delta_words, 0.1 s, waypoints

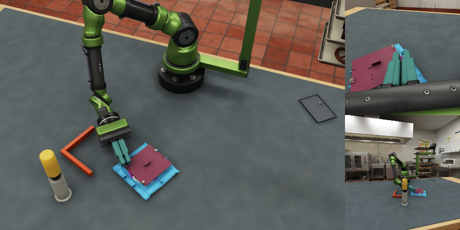R -137 944 640, 40 23 -89, -91 0 -41, 6. Camera 993, 0 76 65, 100 0 0

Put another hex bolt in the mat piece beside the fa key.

R down 2 tipaway 0 close 1
